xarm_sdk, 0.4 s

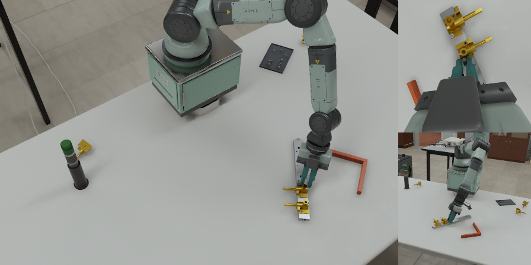R 522 67 33, 22 -30 -93, -81 -59 0, 12. Camera 962 -648 1276, -50 35 -79, 57 82 0
arm.set_servo_cartesian([522.1, 66.6, 33.4, -179.9, -21.8, -54.1])
arm.set_gripper_position(112)

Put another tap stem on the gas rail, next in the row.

arm.set_servo_cartesian([517.5, 72.5, 53.0, -180.0, -21.9, -54.1])
arm.set_gripper_position(347)
